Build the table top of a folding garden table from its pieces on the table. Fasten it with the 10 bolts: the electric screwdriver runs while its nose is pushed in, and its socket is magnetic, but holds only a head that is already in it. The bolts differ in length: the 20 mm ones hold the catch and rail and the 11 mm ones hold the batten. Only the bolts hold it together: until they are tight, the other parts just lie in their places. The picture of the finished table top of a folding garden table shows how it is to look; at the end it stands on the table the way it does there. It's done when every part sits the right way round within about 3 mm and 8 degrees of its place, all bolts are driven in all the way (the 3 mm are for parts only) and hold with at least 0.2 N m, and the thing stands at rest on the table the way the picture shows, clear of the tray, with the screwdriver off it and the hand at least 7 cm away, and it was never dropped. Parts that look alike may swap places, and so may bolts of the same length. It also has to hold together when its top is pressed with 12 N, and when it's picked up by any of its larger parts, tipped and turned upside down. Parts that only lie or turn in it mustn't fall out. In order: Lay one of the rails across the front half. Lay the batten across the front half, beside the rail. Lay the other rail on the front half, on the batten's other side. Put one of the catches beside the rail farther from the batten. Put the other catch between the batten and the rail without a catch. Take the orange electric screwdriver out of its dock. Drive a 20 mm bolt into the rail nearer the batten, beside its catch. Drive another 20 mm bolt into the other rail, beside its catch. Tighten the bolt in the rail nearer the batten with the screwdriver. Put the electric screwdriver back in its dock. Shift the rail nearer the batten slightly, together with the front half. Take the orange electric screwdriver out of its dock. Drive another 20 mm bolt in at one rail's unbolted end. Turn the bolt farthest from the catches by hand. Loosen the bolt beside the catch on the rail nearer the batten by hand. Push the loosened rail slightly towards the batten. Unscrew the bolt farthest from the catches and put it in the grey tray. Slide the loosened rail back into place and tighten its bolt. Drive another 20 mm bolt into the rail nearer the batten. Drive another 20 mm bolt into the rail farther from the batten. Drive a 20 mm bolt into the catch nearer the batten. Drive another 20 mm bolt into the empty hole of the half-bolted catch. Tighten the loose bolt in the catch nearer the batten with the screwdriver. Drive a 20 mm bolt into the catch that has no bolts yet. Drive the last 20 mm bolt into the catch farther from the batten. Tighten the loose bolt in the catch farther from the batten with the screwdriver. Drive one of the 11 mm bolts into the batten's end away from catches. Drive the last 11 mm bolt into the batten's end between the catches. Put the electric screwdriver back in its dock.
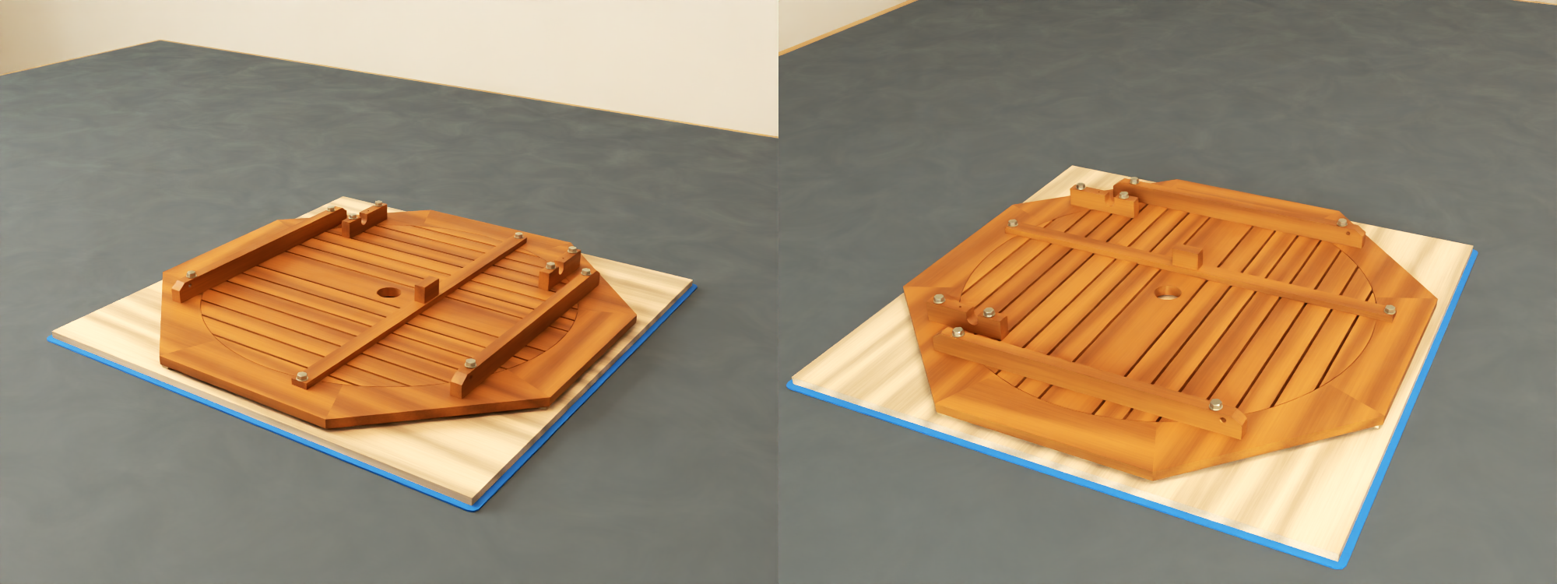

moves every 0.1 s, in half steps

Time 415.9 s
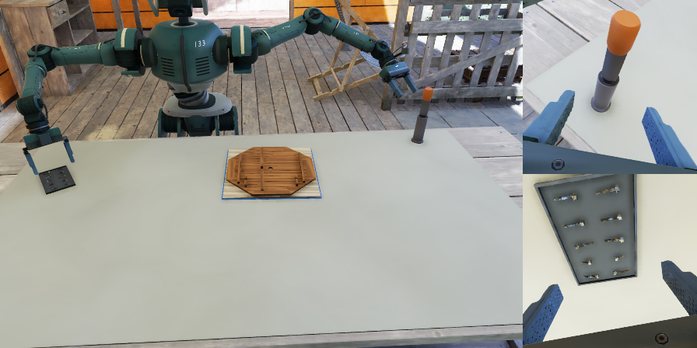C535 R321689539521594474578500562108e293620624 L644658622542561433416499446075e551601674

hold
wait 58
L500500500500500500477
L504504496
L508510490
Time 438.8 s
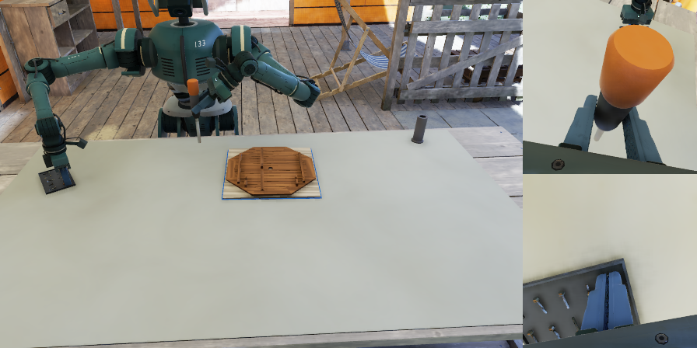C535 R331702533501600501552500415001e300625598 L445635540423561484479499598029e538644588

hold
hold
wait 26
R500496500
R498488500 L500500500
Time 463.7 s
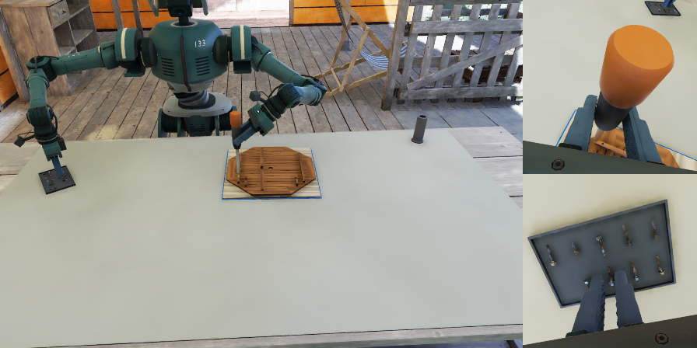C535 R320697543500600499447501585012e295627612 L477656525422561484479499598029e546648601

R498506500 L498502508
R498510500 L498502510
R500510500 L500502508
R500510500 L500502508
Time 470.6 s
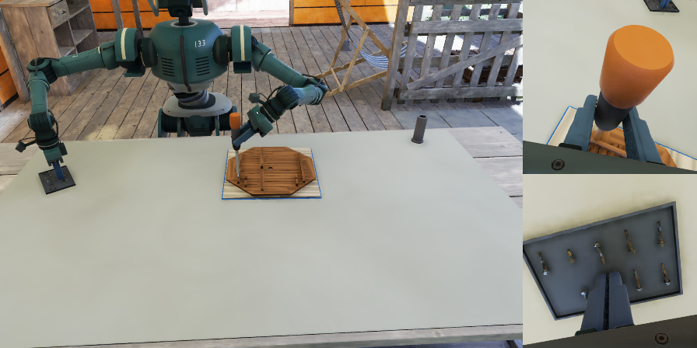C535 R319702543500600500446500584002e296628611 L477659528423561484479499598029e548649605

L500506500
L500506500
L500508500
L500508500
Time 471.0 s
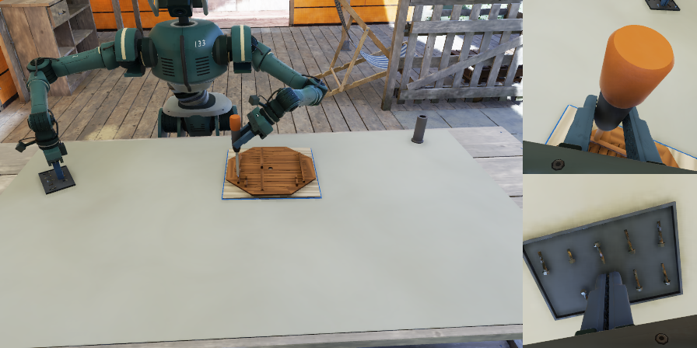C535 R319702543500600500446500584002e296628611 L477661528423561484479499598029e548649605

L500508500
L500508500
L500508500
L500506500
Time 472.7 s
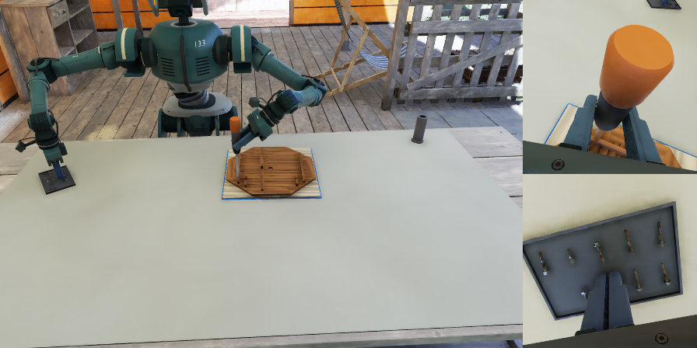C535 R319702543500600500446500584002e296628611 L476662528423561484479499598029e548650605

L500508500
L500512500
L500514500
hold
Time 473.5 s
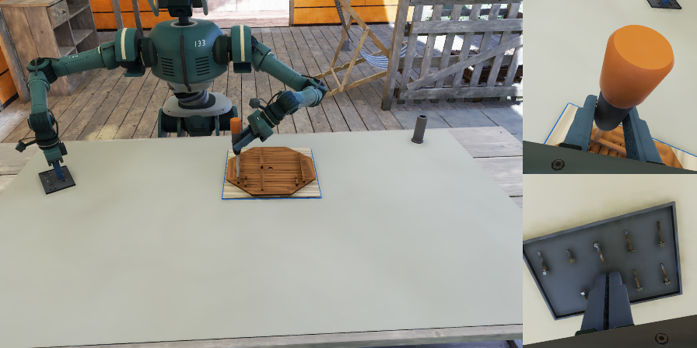C535 R319702543500600500446500584002e296628611 L477663528422561484479499598029e548650606

L498512500
hold
L500510500
hold
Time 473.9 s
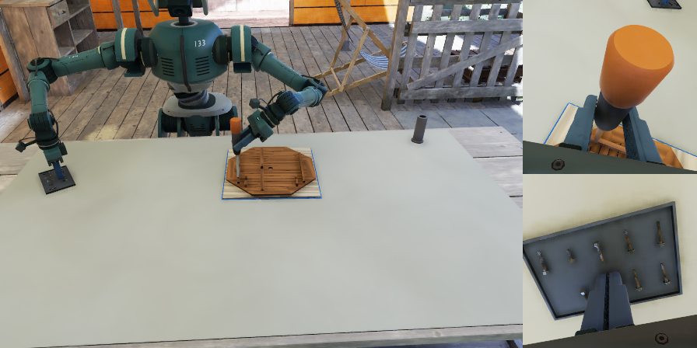C535 R319702543500600500446500584002e296628611 L477663529422561484479499598029e548650606

hold
L498512500
hold
hold
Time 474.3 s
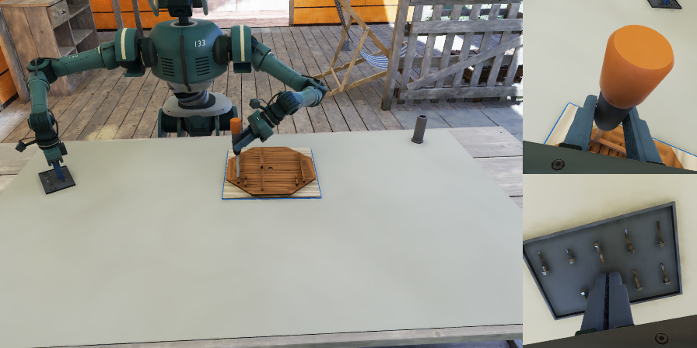C535 R319702543500600500446500584002e296628611 L477663528422561484479499598029e548650606

hold
hold
hold
hold
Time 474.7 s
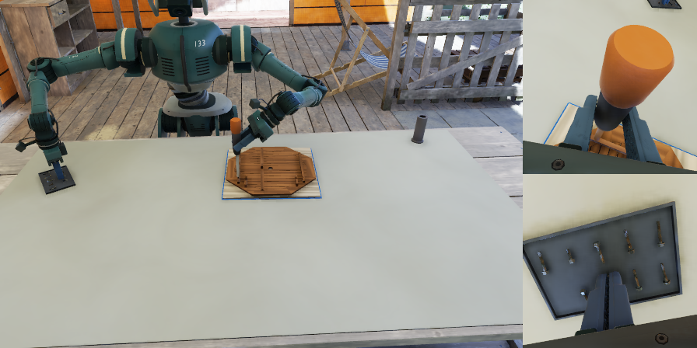C535 R319702543500600500446500584002e296628611 L477663529422561484479499598029e548650606

hold
hold
hold
hold
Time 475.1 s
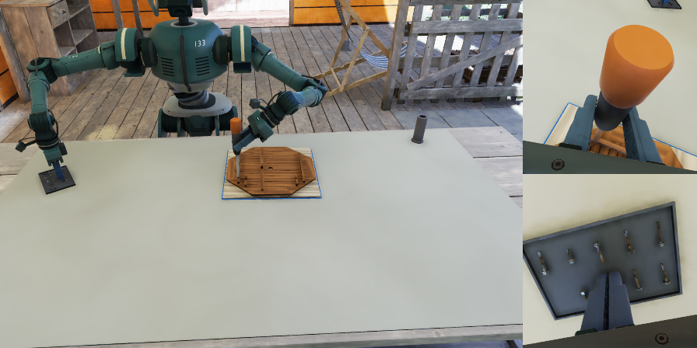C535 R319702543500600500446500584002e296628611 L477663529422561484479499598029e548650606

hold
hold
hold
hold
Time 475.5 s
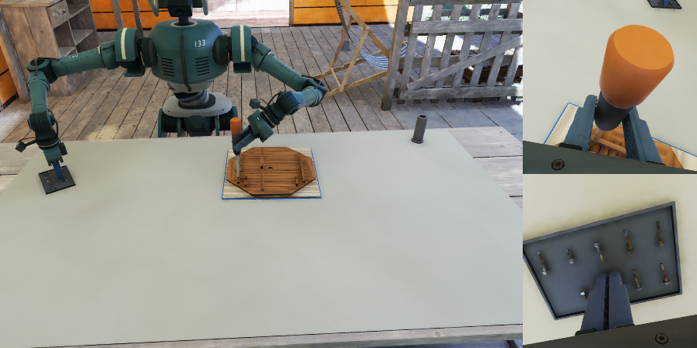C535 R319702543500600500446500584002e296628611 L477663529422561484479499598029e548650606

hold
hold
hold
hold
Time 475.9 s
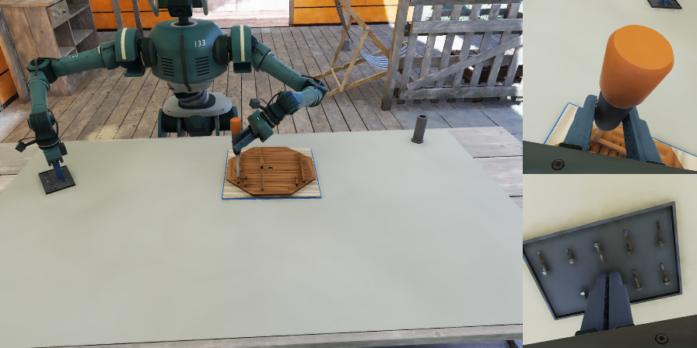C535 R319702543500600500446500584002e296628611 L477663529422561484479499598029e548650606

hold
hold
hold
hold
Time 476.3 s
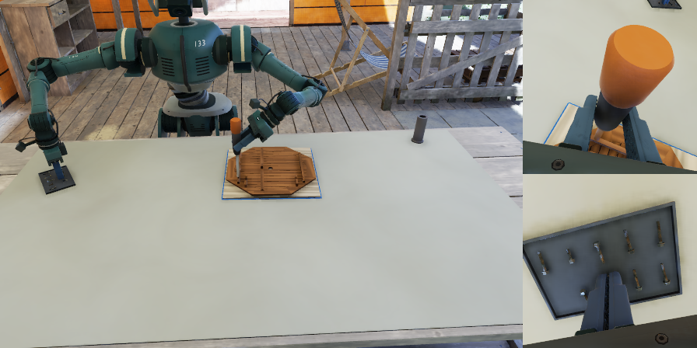C535 R319702543500600500446500584002e296628611 L477663529422561484479499598029e548650606

hold
hold
hold
hold
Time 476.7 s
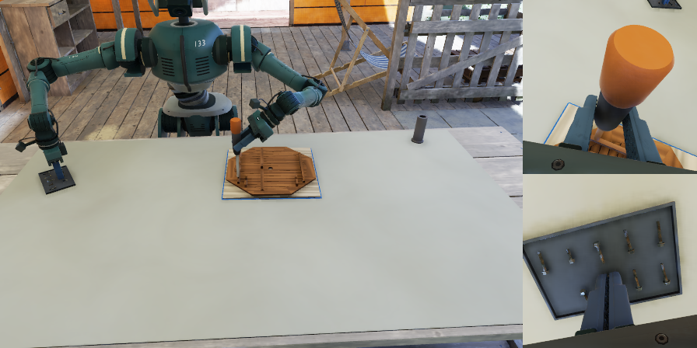C535 R319702543500600500446500584002e296628611 L477663529422561484479499598029e548650606

hold
hold
hold
hold
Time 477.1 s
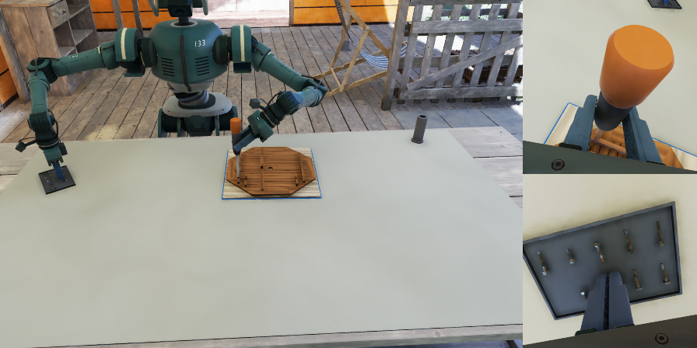C535 R319702543500600500446500584002e296628611 L477663529422561484479499598029e548650606

hold
hold
hold
hold
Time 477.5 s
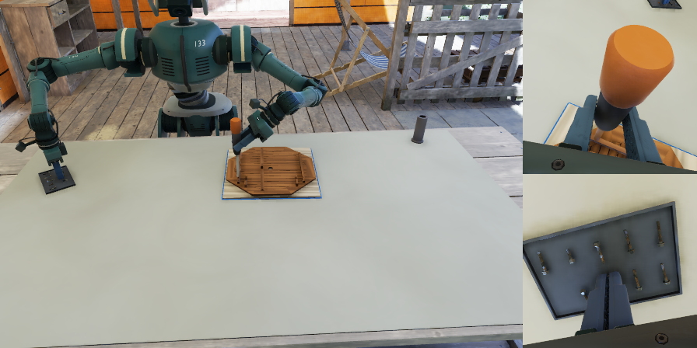C535 R319702543500600500446500584002e296628611 L477663529422561484479499598029e548650606

hold
L498510498
hold
L500512498
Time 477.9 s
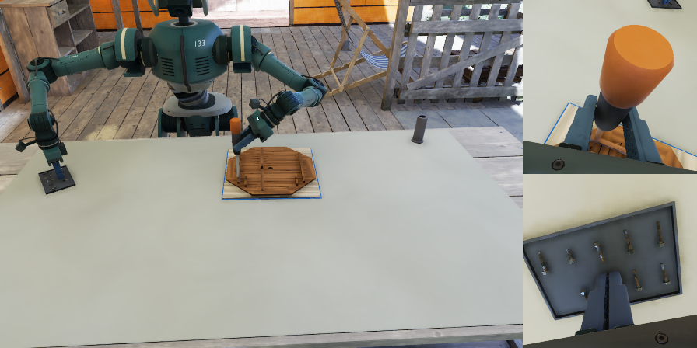C535 R319702543500600500446500584002e296628611 L477663528422561484479499598029e548650606

hold
L500510500
L500510502
L500510504
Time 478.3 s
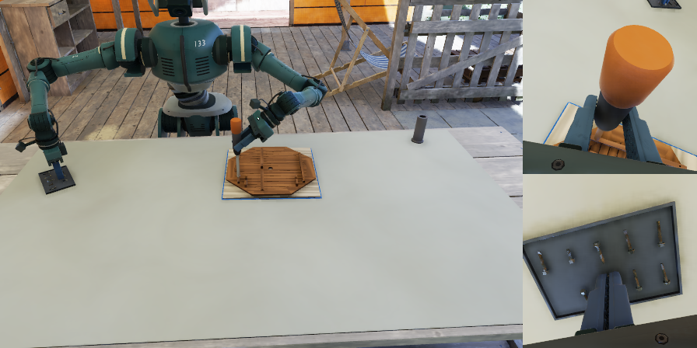C535 R319702543500600500446500584002e296628611 L477663529422561484479499598029e548650606

L498512502
hold
hold
L496510500
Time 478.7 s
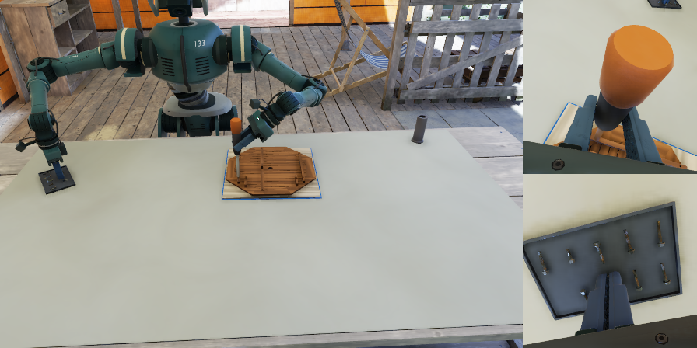C535 R319702543500600500446500584002e296628611 L477663529422561484479499598029e548650606

hold
L496512500
L496512498
hold
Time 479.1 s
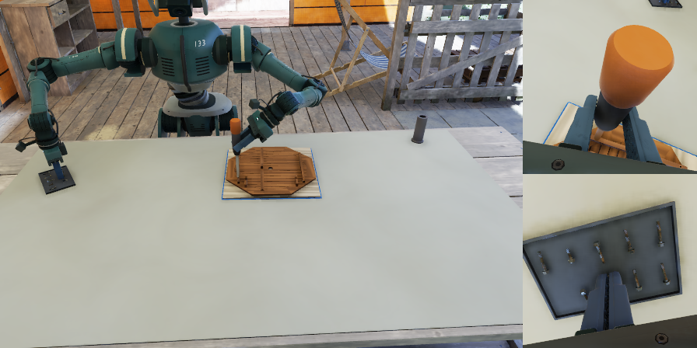C535 R319702543500600500446500584002e296628611 L477664529423561484479499598029e548650606

L498510496
hold
L500510498
L498510500
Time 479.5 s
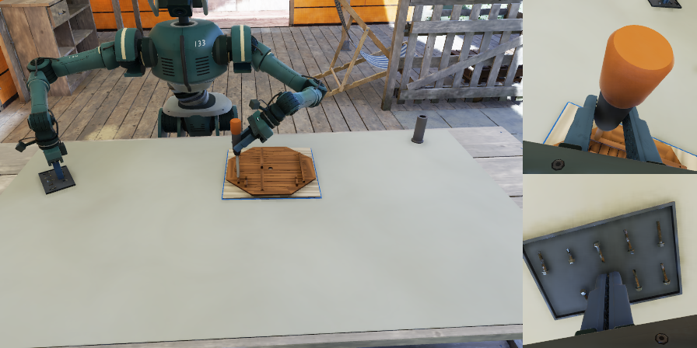C535 R319702543500600500446500584002e296628611 L477664528422561484479498598029e547650605

hold
L498510500
hold
hold
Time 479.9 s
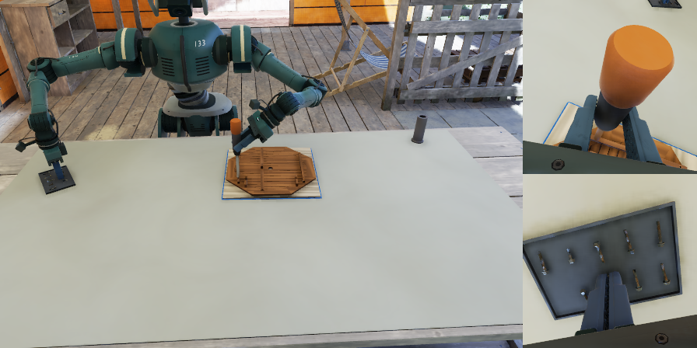C535 R319702543500600500446500584002e296628611 L477664528422561484479499598029e548650606

L498510500
hold
hold
hold
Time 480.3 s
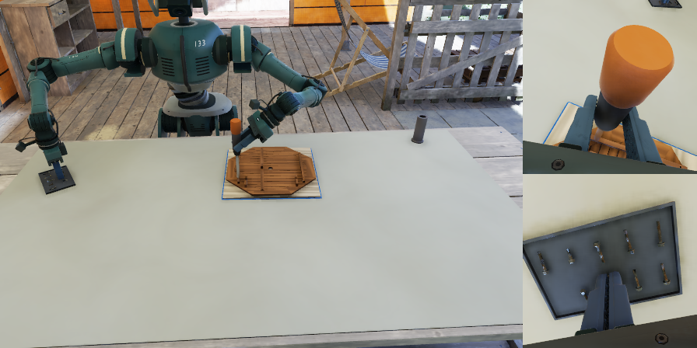C535 R319702543500600500446500584002e296628611 L477664529422561484479499598029e548650606

hold
hold
hold
hold
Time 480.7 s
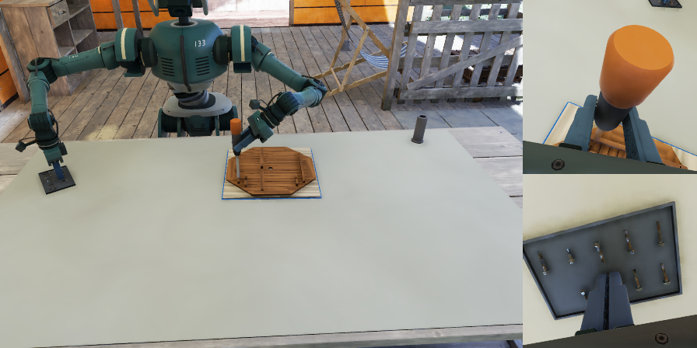C535 R319702543500600500446500584002e296628611 L477664529422561484479499598029e548650606

L498510500
hold
hold
L498510500
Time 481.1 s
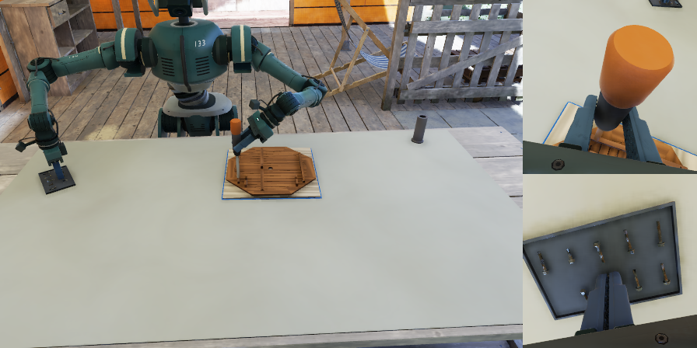C535 R319702543500600500446500584002e296628611 L477664529423561484479499598029e548650606

L498512500
hold
hold
hold
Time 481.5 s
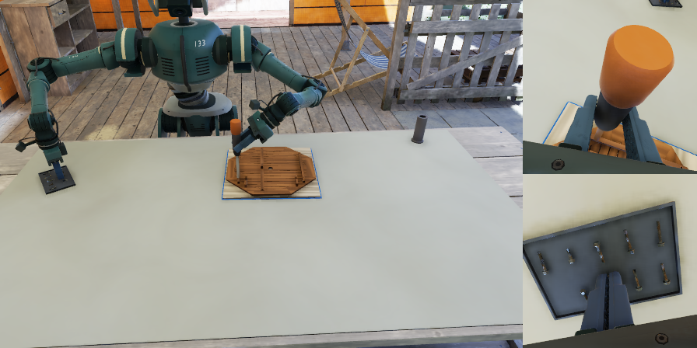C535 R319702543500600500446500584002e296628611 L477664529423561484479499598029e548651606

hold
hold
hold
L498512498
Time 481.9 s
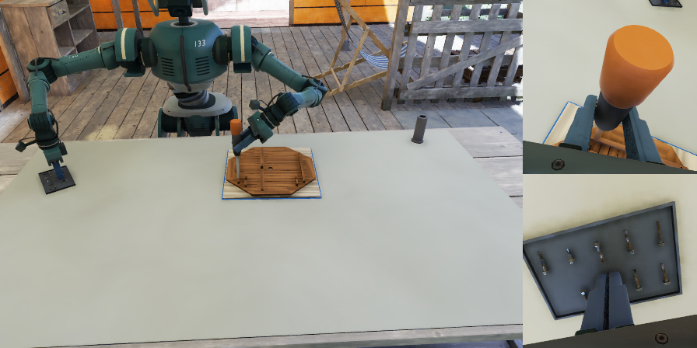C535 R319702543500600500446500584002e296628611 L477664529423561484479499598029e548651606

hold
hold
L498510500
hold
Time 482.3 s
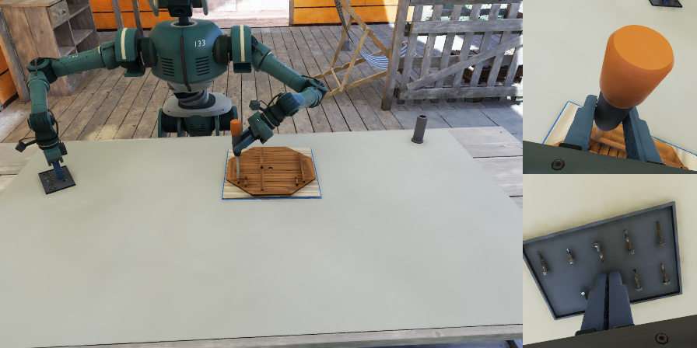C535 R319702543500600500446500584002e296628611 L477664529422561484479499598029e547651606

hold
hold
L498512500
hold
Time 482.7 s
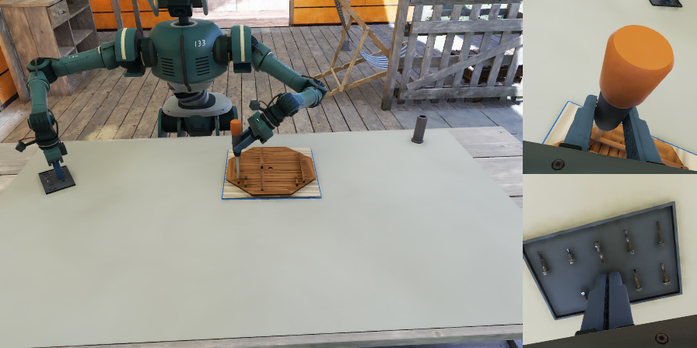C535 R319702543500600500446500584002e296628611 L477665529422561484479499598029e548651606

hold
hold
hold
hold
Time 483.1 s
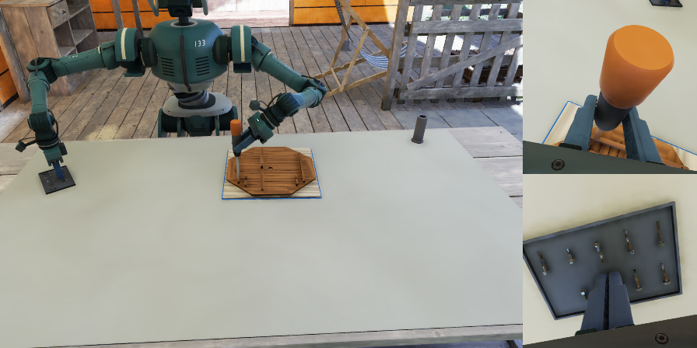C535 R319702543500600500446500584002e296628611 L477665529422561484479499598029e548651606

hold
L498512498
hold
hold
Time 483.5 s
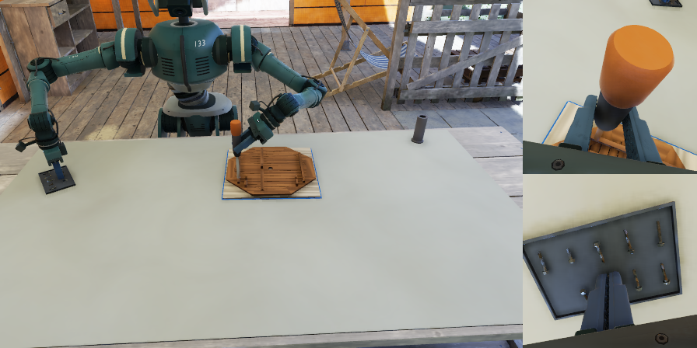C535 R319702543500600500446500584002e296628611 L477665528422561484478498598029e547651606

L498510500
hold
hold
L498512498
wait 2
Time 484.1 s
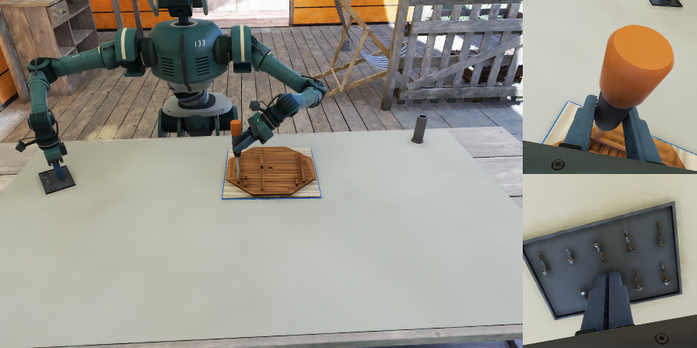C535 R319702543500600500446500584002e296628611 L477665529422561484479499598029e547651606

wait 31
L498510500
R500492500 L498504500
R502482500 L498494500
R512468501502502496500 L498480500
R526458501506506490500 L496464502
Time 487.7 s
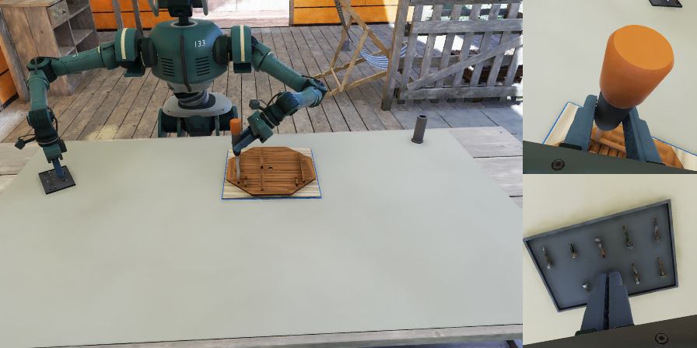C535 R320698543501600500447500585002e296627612 L477663529423561484479499598029e548650606

R548452502511510483500 L486442505
R570456503513512477500 L476442509
R590466504515514473500 L459444512
R602472507516516469500 L447448515
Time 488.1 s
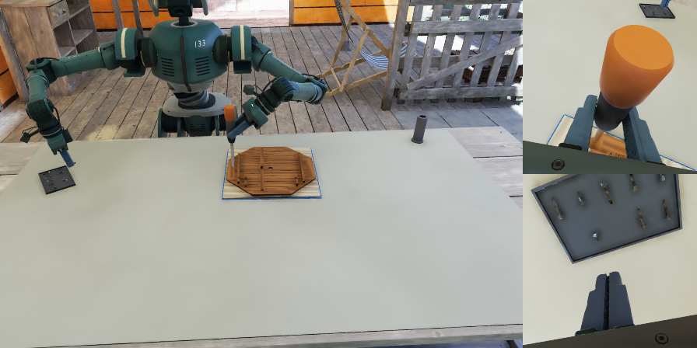C535 R335689544517598508454500589002e297628608 L471651530423561484479499598029e547647602

R606476507516516467500 L437456519
R608478507514516467500 L435462523
R608480507514518467500 L433464523500500502500
R606482507512518465500 L435464523
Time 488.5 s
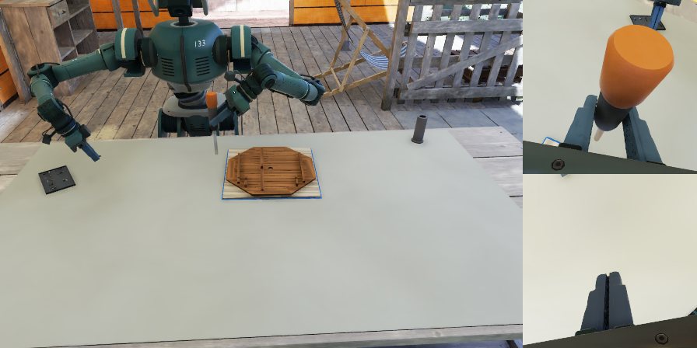C535 R358684546542590515466500594002e299632603 L457643535423561484479499598029e543646595

R606486505510518464500 L441466523
R606488505510518464500e511516487 L449470520
R606486503508518464500 L463478512
R606484501508516464500 L478486507
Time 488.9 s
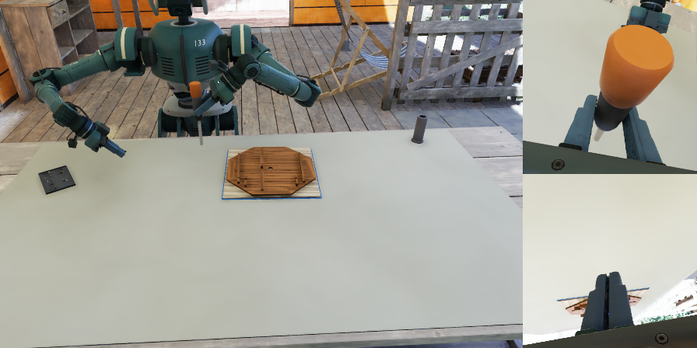C535 R382681547566574514479500598002e302636599 L446637539422561484479499598029e539644589

R606484499506516462500 L490492504
R604484499504518462500
R602486501504518464500 L500498502
R600488501502518464500e523538485
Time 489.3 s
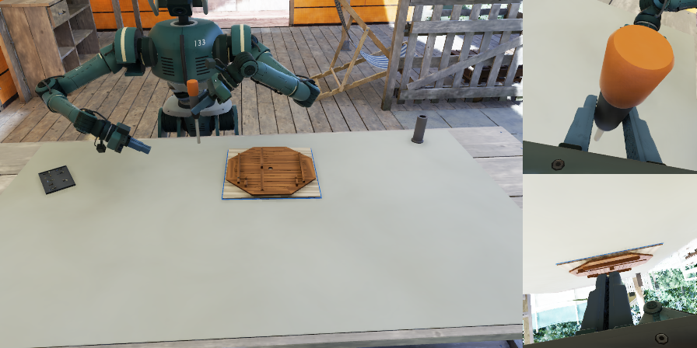C535 R405677547585553507492499600002e306644596 L445636539422561484479499598029e538644588

R600490499500518464500
R598490499500518466500
R598488499498516466500
R596490497498516466500
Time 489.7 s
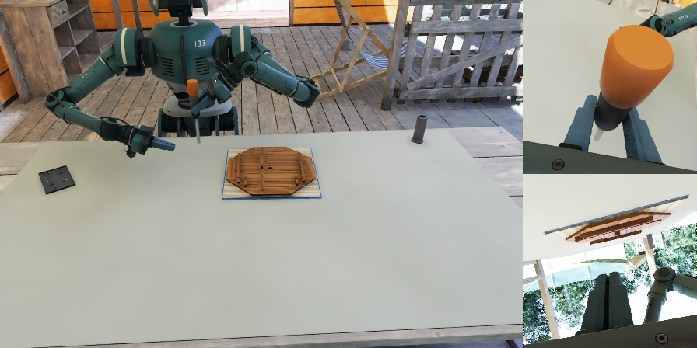C535 R427675547596529496504500600002e314655593 L445636539422561484479499598029e538644588

R586494494497514472500
R574498494497512478500
R558500495497508486500
R542500496498504494500
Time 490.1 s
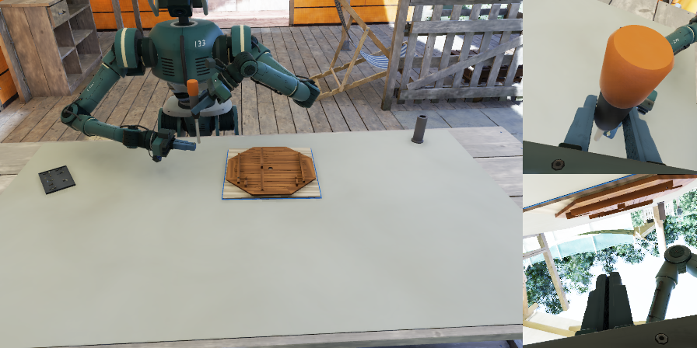C535 R444674546599511488512499599002e325667591 L445636539422561484479499598029e538644588

R526502497
R514502499
R506502502
R502500502
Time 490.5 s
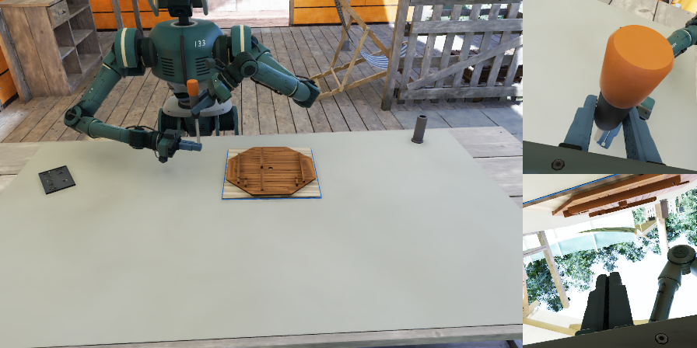C535 R448674545599511487513499599002e328667589 L445636539422561484479499598029e538644588

hold
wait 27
R500500500500500500504
R500498492
R499496484
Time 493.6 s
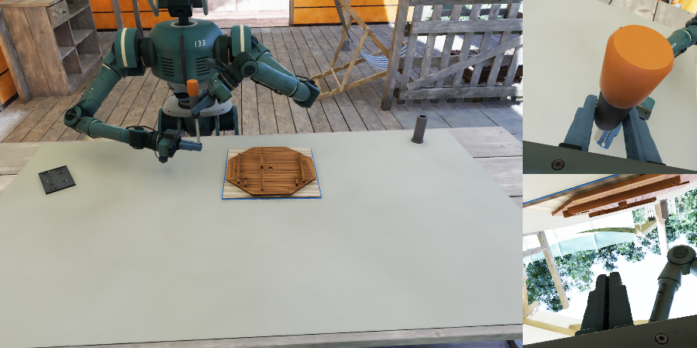C535 R448674545599511487513500599002e328667589 L445636539422561484479499598029e538644588

R497494482
R497494484
R498496490
R500496496
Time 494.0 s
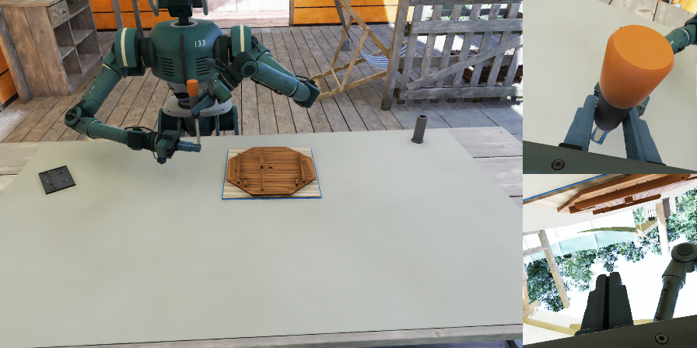C535 R448673542599511487513500599002e329667588 L445636539422561484479499598029e538644588

R500494500
R500492502
R500492500
R500492500
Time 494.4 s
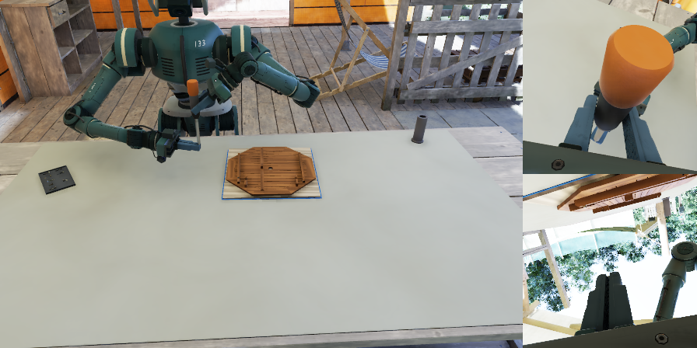C535 R448671541599511487513500599002e329666587 L445636539422561484479499598029e538644588

R500490500 L500500500
R500488500
R502488500
R502490500
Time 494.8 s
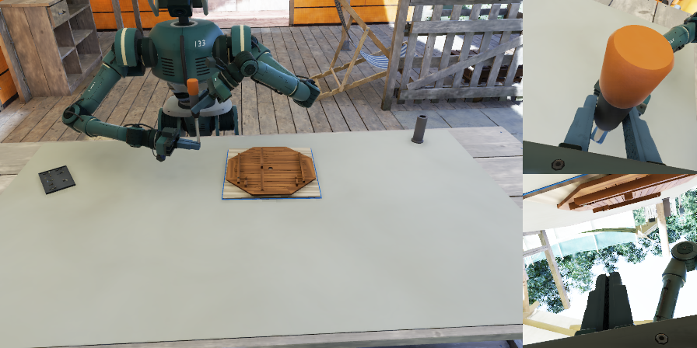C535 R447670541598512487513500599002e328664586 L445635539422561484479499598029e538644588

hold
R500492500
R500492502
R502492500
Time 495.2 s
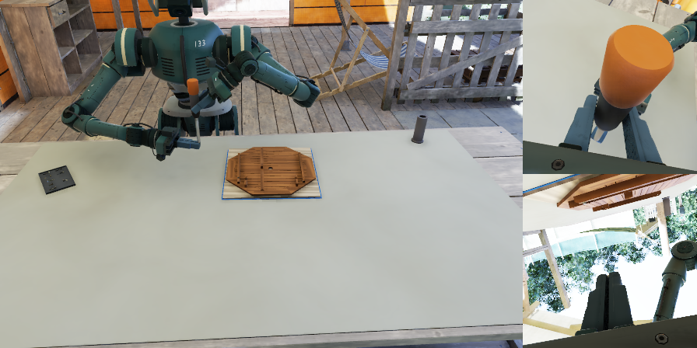C535 R447670541598512487513500599001e328664586 L445635539422561484479499598029e538644588

R502492500
hold
hold
hold
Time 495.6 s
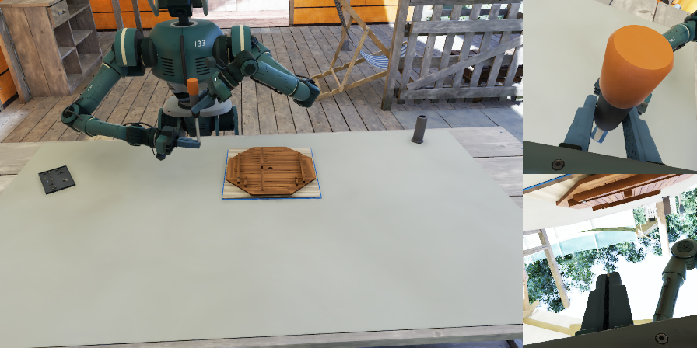C535 R448669541598512487513499599002e328664586 L445635539422561484479499598029e538644588

R500500502
R500502500
R502504500
R502506500
